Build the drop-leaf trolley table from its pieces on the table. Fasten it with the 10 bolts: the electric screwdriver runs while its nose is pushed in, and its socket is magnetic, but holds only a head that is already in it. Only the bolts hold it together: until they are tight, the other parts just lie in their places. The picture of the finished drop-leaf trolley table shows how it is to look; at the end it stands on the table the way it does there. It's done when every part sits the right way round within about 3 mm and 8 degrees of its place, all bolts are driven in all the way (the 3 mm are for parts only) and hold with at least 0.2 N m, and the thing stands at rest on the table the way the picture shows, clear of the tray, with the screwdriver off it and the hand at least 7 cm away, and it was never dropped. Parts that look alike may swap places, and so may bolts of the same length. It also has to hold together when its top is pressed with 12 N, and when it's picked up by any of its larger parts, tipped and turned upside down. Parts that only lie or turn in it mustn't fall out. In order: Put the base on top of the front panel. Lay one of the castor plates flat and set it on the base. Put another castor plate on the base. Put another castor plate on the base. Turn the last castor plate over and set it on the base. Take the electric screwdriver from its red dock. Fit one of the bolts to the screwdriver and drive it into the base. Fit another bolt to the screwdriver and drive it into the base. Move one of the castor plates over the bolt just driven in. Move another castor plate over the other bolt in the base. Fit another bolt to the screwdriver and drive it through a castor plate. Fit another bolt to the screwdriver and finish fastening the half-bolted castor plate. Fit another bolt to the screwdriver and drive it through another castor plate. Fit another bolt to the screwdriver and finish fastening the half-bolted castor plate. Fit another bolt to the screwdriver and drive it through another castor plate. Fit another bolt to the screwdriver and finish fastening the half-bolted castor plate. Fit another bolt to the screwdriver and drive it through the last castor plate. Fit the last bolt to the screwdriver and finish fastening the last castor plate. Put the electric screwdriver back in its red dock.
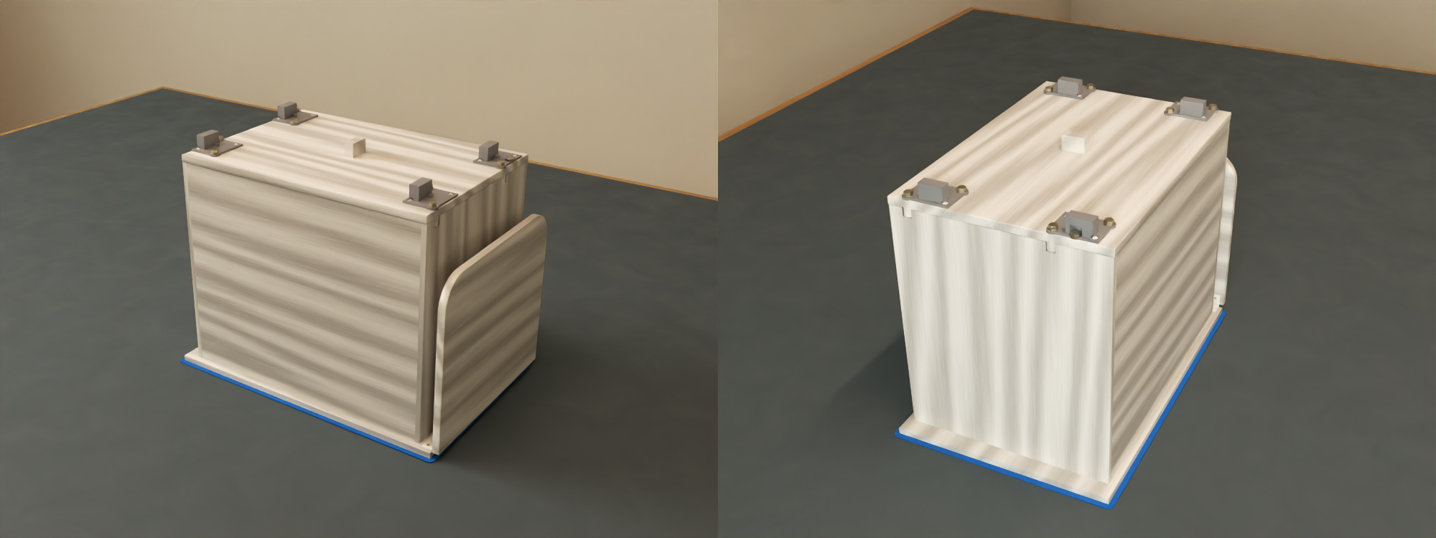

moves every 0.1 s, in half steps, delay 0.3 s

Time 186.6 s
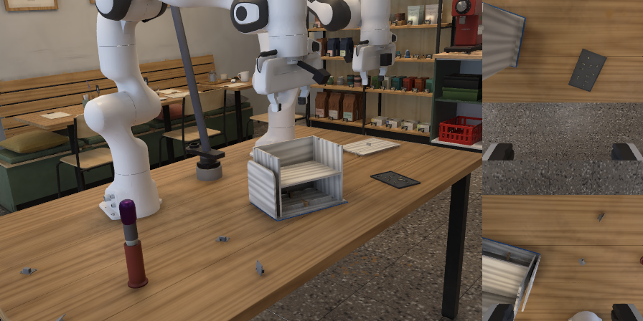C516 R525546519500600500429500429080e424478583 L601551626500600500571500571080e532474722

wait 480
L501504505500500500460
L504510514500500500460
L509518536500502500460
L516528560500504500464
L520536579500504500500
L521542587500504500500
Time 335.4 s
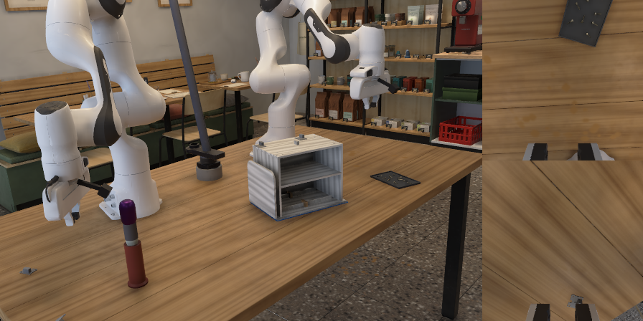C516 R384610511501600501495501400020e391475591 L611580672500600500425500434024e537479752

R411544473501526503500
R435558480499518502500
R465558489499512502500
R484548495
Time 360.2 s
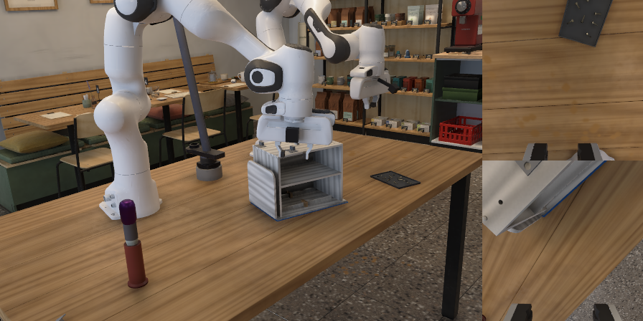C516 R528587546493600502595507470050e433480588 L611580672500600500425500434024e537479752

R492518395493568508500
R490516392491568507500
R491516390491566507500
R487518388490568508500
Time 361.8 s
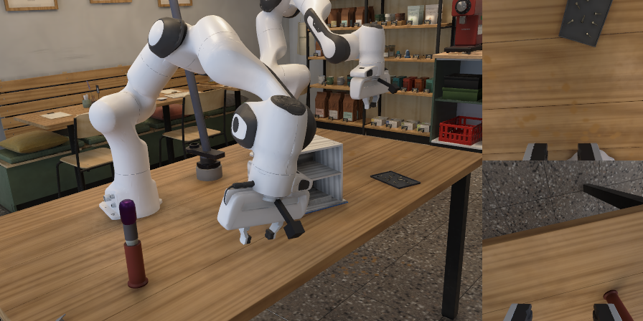C516 R499604462475597505416481449050e462511561 L611580672500600500425500434024e537479752

R387518482479568511500
R389520490479564511500
R389520490479564511500e508508502
R389516488478564510500
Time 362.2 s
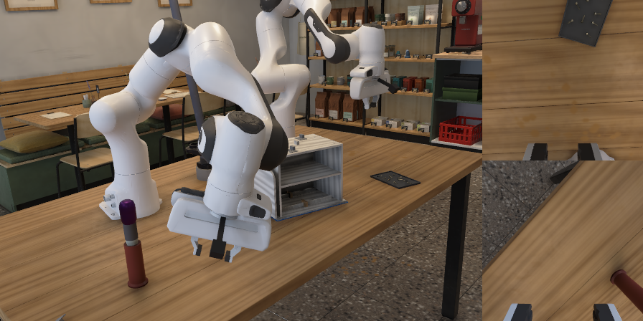C516 R475608455470595506405470505050e463513559 L611580672500600500425500434024e537479752

R389516490478564510500
R386518496478564510500
R386520496477562512500
R387520491477562512500
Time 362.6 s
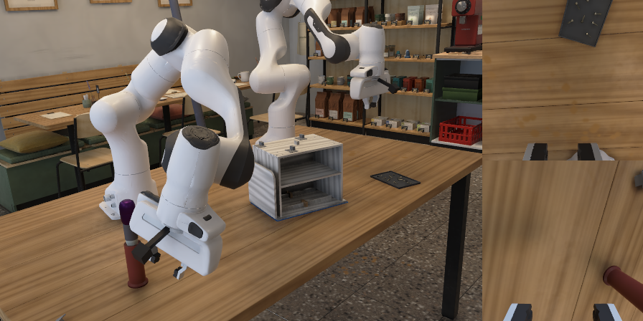C516 R452612453467594507422468554050e463514559 L611580672500600500425500434024e537479752

R391520489475562511500e509538477
R389520490475562511500
R396518492474562513500
R396514492474560513500
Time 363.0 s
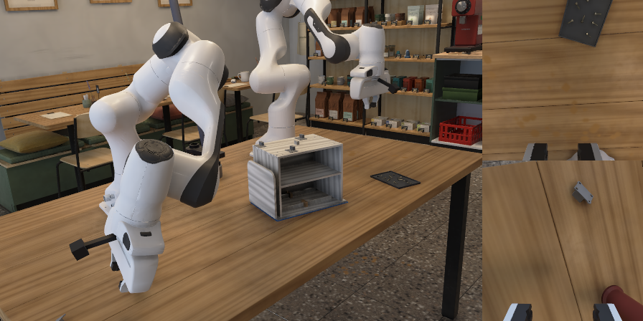C516 R428616451463592508459476588050e464518556 L611580672500600500425500434024e537479752

R414526493478550510500
R432538493483538506500
R461542495491522504500
R480536498496508502500
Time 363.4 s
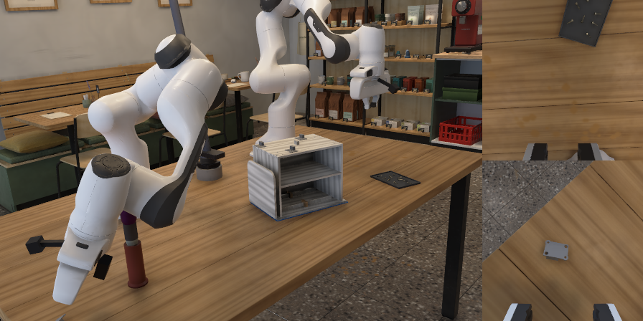C516 R406620450458590508504493600050e465526550 L611580672500600500425500434024e537479752

R497522498
R500510500
hold
R502500501500500500500
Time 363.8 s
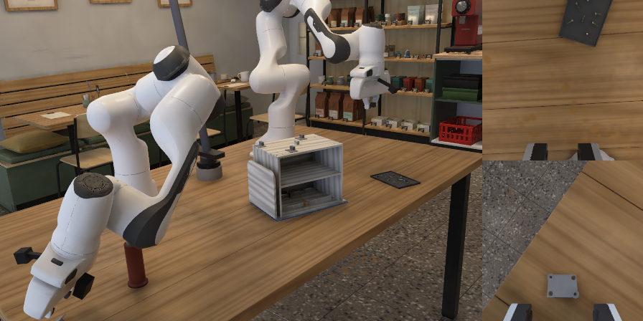C516 R398628449457590509519500598050e463533545 L611580672500600500425500434024e537479752

hold
R500500500
hold
hold
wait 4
